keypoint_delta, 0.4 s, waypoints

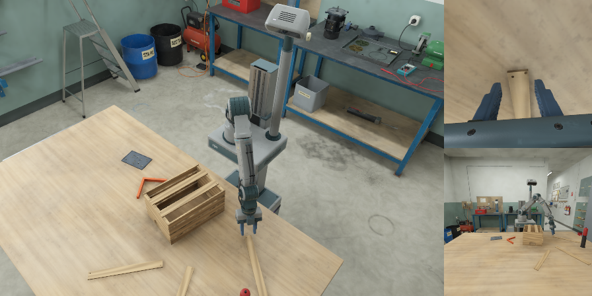R 145 1304 841, 4 97 -24, 99 0 16, 45. Base. Camera 1351, 1 68 73, 100 -2 0

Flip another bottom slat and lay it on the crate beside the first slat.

R501533500500499497499499498 B500500500
